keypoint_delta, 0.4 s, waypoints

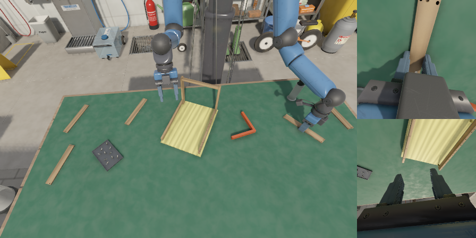R -79 574 526, 4 93 -37, 99 -1 10, 56. L 593 790 480, 0 100 1, -79 0 -62, 29. Base. Camera 802, -5 81 58, 100 6 0

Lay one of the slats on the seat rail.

R507501502549509507522479482 L499476500523501518478501483 B500500500
